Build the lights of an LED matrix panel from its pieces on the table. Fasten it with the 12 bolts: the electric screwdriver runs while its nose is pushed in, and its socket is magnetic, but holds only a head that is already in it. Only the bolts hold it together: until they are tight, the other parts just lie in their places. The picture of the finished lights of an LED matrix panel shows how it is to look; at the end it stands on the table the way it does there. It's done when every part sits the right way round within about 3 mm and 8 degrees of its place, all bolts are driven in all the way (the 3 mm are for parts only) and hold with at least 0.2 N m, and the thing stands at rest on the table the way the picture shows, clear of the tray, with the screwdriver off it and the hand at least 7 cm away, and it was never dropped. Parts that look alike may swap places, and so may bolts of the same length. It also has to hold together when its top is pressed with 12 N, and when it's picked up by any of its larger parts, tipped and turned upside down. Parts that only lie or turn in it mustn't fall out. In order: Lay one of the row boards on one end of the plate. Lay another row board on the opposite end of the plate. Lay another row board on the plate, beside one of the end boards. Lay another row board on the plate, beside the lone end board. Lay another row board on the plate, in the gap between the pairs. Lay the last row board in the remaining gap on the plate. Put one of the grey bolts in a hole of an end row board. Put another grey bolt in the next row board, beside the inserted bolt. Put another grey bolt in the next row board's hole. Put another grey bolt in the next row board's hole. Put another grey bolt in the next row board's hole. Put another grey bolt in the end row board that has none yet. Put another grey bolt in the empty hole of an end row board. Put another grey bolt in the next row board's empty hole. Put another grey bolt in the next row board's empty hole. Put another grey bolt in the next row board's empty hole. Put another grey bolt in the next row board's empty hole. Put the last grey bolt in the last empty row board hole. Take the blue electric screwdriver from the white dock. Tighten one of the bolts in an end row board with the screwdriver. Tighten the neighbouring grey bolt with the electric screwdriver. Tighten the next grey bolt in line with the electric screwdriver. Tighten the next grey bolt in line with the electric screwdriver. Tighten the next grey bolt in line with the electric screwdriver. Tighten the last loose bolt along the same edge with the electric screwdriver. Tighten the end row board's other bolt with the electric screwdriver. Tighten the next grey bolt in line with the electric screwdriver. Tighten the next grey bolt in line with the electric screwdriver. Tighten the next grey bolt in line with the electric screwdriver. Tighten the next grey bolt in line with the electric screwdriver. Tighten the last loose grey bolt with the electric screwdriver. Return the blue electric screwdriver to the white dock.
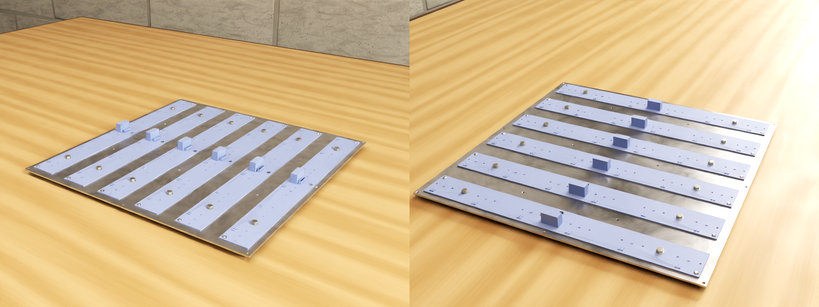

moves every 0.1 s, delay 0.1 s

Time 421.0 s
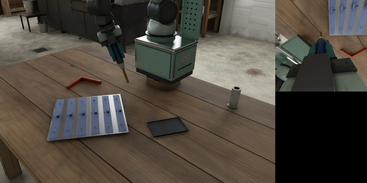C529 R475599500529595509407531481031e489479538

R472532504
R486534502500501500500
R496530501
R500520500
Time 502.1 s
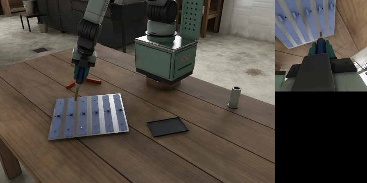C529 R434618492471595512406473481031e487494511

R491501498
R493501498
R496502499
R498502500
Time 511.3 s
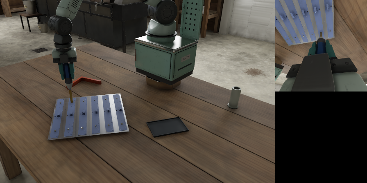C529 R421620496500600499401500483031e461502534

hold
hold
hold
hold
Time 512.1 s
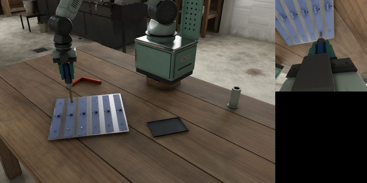C529 R421620496500600499401500483031e461502534

hold
hold
hold
hold
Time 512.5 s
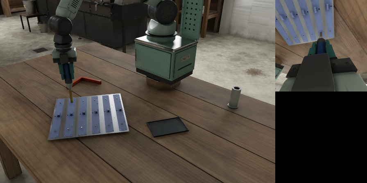C529 R421620496500600499401500483031e461502534

hold
hold
hold
hold
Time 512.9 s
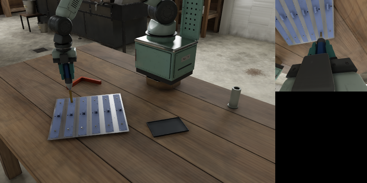C529 R421620496500600499401500483031e461502534

hold
hold
hold
hold
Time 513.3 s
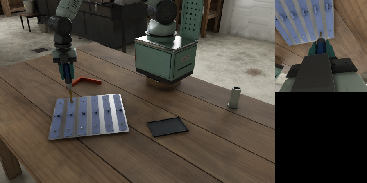C529 R421620496500600499401500483031e461502534

hold
hold
R501502502500500501500
R503498502499500502500
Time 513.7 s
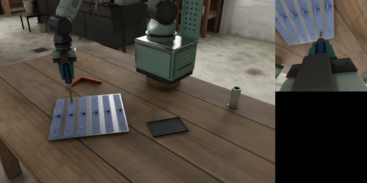C529 R421620496500600499401499483031e461501535

R506498504498500505500
R510500506496500509500
R514501507495501511500
R516502507495500513500
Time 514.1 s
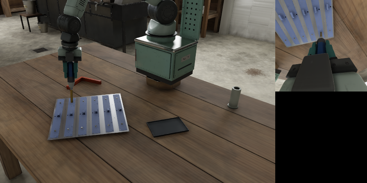C529 R424619497489599493402488483031e465497535

R518504508495500513500
R518505509495500511500
R516505508495500510500
R514505506496500509500
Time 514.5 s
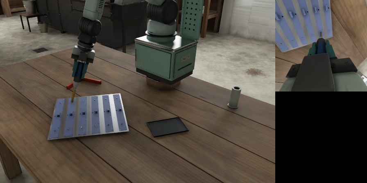C529 R432621501466592483408463486031e481491520

R510502503497500506500
R505500502498500503500
R501496501500500501500
R501493501501500499500
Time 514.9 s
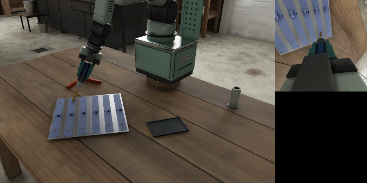C529 R435622502460589480411457487031e485492514

R497492496504501498500
R491493490508501497500
R486494484511501496500
R482495482513502496500
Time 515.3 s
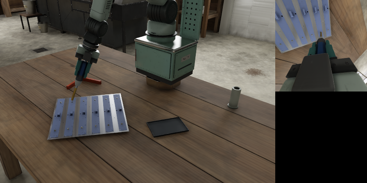C529 R432619499464592488409462485031e487490515

R481497481514502496500
R481498481513502496500
R484498483511502496500
R488498487509502497500
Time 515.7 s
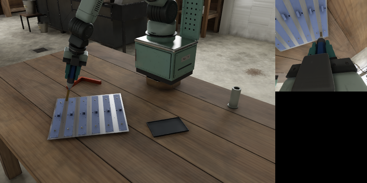C529 R423618491471595511406473481031e483497510

R492500490506502498500
R495501494503501499500
R497500497502500500500
hold
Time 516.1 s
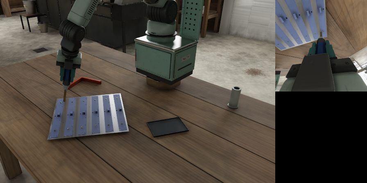C529 R421618488473595517405477481031e481501507

hold
hold
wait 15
R499499501499500500500
R498499503498500501500
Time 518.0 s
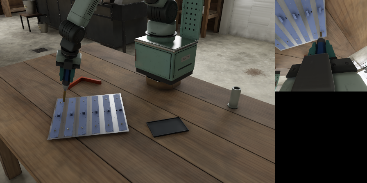C529 R421618488473595517405477481031e481501507

R497499505496499502500
R496500507494499503500
R497500507494499503500
R498500505496499502500
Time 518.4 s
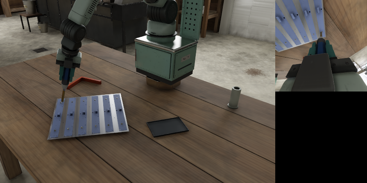C529 R419618490470595510406472482031e481498510

R498500502498500501500
R499501501499500500500
R499502500
hold
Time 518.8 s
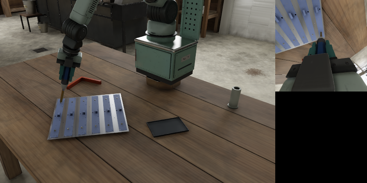C529 R419619491469595507406471482031e480498511

R500501500
hold
R501500500
R502500500
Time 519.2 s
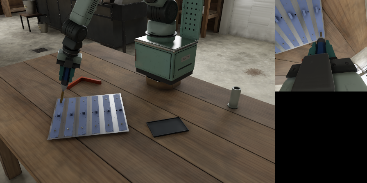C529 R418620491469595507406471482031e480499510

hold
hold
R499499500499500498500
R497498500499500496500
